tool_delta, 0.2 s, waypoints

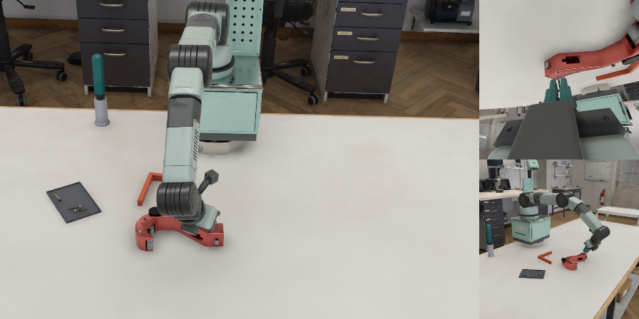R -26 1008 1217, 27 76 59, -91 0 42, 8. Camera 1091, 3 56 83, 100 -5 0

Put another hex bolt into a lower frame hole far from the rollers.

R503502502500500500497
